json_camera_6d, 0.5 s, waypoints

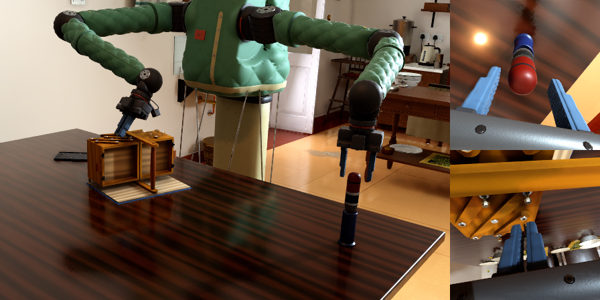R -346 -57 1765, -43 86 -29, 79 21 -57, 6. L 348 64 1426, -5 96 27, 92 15 -35, 59. Camera 631, 5 -96 -27
{"right": {"position": [-0.346, -0.057, 1.765], "rotation": [0.430, 0.473, 0.769, 0.794, 0.207, -0.571], "gripper": 0.006}, "left": {"position": [0.348, 0.064, 1.426], "rotation": [0.377, -0.229, 0.897, 0.925, 0.147, -0.351], "gripper": 0.059}}

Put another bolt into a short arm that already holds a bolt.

{"right": {"position": [-0.347, -0.050, 1.766], "rotation": [0.435, 0.476, 0.765, 0.795, 0.196, -0.574], "gripper": 0.000}, "left": {"position": [0.348, 0.064, 1.426], "rotation": [0.377, -0.229, 0.898, 0.925, 0.147, -0.351], "gripper": 0.059}}
